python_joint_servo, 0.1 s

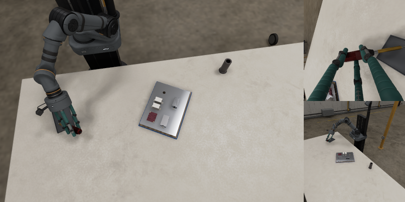R joints -66 104 39 90 46 41 98, 636 -77 80, 64 11 -76, -9 -97 -22, 45. Torso joints 603. Base. Camera 935 288 1002, -40 4 -92, 14 99 -2
arm.servo_j([-1.150, 1.817, 0.674, 1.573, 0.801, 0.722, 1.702])
arm.gripper.move(0.045)
torso.move(0.603)
base.move(0.000, 0.000, 0.000)

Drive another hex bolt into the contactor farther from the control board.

arm.servo_j([-1.137, 1.838, 0.674, 1.574, 0.797, 0.752, 1.667])
arm.gripper.move(0.030)
